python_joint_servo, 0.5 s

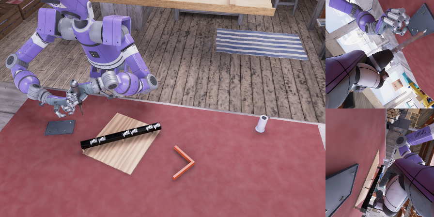R joints 68 47 -60 111 111 -30 -140, 475 12 79, 70 63 -34, -67 74 -1, 3, tips 18 34 106, 18 60 108, 6 44 74, -10 41 65. L joints 53 37 -11 124 81 -54 -111, 538 90 242, 92 -37 -17, 38 92 10, 0, tips 37 -65 102, 20 -36 70, 5 -35 70, -9 -31 65. Torso joints 358. Base. Camera 1317 710 1082, -70 -15 -70, -21 98 -1
right.servo_j([1.179, 0.825, -1.056, 1.936, 1.944, -0.522, -2.439])
right.gripper.move(0.003)
right.move_thumb(0.018, 0.034, 0.106)
right.move_index(0.018, 0.060, 0.108)
right.move_middle(0.006, 0.044, 0.074)
right.move_ring(-0.010, 0.041, 0.065)
left.servo_j([0.921, 0.646, -0.193, 2.159, 1.414, -0.943, -1.939])
left.gripper.move(0.000)
left.move_thumb(0.037, -0.065, 0.102)
left.move_index(0.020, -0.036, 0.070)
left.move_middle(0.005, -0.035, 0.070)
left.move_ring(-0.009, -0.031, 0.065)
torso.move(0.358)
base.move(0.000, 0.000, 0.000)

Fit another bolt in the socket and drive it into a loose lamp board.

right.servo_j([1.530, 0.676, -1.121, 1.542, 2.080, -1.289, -2.455])
right.move_thumb(0.018, 0.035, 0.106)
left.servo_j([0.662, 0.788, 0.112, 2.174, 1.473, -0.888, -1.975])
left.move_thumb(0.034, -0.071, 0.099)
left.move_index(0.022, -0.044, 0.056)
left.move_middle(0.006, -0.042, 0.056)
left.move_ring(-0.011, -0.043, 0.052)
torso.move(0.359)
